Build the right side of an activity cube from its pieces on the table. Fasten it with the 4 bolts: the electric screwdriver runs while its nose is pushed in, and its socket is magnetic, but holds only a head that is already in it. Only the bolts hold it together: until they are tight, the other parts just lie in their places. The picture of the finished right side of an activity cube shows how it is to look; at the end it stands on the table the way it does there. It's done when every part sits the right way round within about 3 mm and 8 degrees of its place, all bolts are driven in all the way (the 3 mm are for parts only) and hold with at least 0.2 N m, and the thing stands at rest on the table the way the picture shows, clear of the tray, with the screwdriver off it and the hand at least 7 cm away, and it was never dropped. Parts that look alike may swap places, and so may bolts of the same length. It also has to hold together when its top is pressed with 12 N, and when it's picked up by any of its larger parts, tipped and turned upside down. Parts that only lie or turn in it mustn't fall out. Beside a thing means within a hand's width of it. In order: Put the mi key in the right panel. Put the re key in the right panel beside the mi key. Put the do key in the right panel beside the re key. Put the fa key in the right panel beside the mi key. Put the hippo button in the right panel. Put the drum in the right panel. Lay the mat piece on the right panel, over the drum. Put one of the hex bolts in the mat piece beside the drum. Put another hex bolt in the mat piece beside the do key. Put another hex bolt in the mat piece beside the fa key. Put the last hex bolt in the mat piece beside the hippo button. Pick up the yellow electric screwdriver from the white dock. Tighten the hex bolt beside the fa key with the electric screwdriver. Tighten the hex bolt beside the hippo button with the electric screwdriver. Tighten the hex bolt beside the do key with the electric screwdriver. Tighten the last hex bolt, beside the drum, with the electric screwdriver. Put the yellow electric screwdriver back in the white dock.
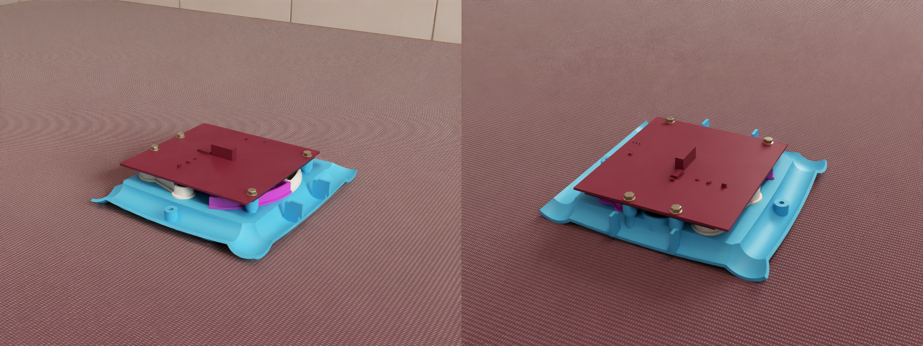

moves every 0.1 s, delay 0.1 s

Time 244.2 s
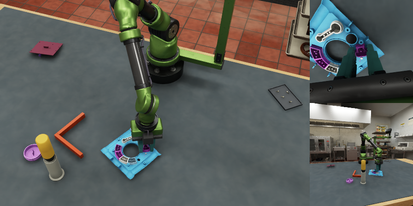C549 R494743410497600500599503514025e480635467

hold
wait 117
R500499500
R500496500
R499492501e497498505
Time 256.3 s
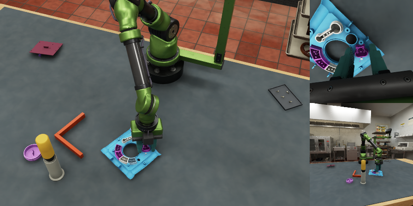C549 R494743410497600500599503514034e480635467

R494486503
R488482505
R479477509
R470475511501499499494
